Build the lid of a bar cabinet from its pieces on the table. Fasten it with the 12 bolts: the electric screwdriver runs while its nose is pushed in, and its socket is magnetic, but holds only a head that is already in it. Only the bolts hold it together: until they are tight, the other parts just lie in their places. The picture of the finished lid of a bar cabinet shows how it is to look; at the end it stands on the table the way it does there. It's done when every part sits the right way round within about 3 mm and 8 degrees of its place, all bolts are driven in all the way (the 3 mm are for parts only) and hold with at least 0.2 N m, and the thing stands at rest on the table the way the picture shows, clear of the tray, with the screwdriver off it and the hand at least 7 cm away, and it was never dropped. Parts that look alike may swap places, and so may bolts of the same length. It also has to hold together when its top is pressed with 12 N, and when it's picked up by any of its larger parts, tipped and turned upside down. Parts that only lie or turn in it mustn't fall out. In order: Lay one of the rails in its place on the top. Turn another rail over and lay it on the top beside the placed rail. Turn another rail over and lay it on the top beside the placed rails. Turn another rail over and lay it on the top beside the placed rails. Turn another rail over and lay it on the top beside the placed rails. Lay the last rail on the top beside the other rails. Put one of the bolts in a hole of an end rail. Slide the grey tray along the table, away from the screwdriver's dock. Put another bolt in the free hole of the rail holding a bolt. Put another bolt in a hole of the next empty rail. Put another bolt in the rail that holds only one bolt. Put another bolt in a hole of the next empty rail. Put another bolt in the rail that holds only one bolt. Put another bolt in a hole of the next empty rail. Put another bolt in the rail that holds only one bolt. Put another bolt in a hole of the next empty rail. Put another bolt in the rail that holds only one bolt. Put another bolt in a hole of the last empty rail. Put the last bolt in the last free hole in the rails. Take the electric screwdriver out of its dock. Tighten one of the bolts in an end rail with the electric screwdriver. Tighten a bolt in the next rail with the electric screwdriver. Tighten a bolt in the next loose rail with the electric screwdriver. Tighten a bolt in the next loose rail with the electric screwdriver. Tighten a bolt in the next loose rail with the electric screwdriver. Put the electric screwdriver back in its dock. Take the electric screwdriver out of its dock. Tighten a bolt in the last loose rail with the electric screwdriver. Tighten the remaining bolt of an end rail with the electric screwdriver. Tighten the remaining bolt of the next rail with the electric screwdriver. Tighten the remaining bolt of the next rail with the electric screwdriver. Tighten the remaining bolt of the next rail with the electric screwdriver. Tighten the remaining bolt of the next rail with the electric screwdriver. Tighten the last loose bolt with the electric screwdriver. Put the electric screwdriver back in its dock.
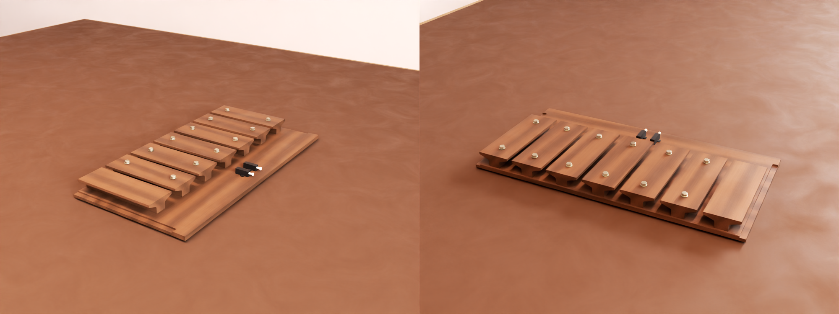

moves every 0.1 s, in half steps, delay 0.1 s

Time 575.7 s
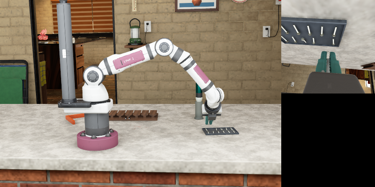C510 R570608664502568574400496507006

R409468555469480506500
R409476555466480505500
R409482555468480502500
R407484555468480502500
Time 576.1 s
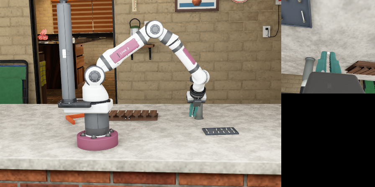C510 R552602675492583556400494495006

R407484555467480500500
R407486555467480498500
R409488555469480498500
R410490552471482496500
